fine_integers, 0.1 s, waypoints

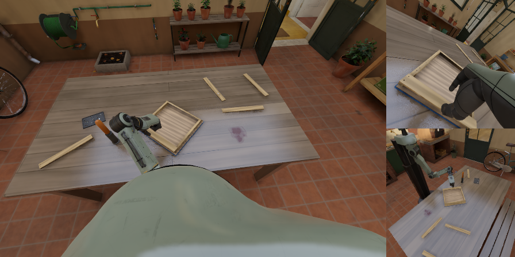R 601 120 113, -1 -2 -100, 66 -75 1, 24, tips 20 26 149, 20 86 150, 8 52 90, -13 48 80. Base. Head -12 57. Camera 98 -15 836, 54 -12 -84, -21 -98 0
60122,12024,11309,29226,11106,-236,2365,1986,2629,14866,1960,8610,15050,822,5196,8959,-1338,4805,7960,0,0,0,-2156,9902

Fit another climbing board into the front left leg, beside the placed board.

60342,10946,11312,29216,11113,-236,2394,1988,2582,14867,1991,8581,15047,816,5212,8987,-1340,4799,7902,674,-8,-270,-2156,9902
